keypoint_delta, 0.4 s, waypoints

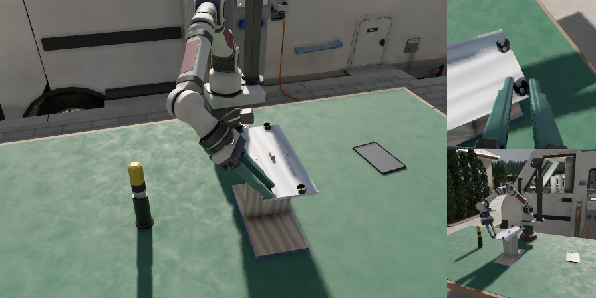R 91 533 607, 68 71 -18, -27 1 -96, 19. Camera 745, 0 58 81, 100 0 0

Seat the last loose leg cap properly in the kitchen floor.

R500496501499499493500499502
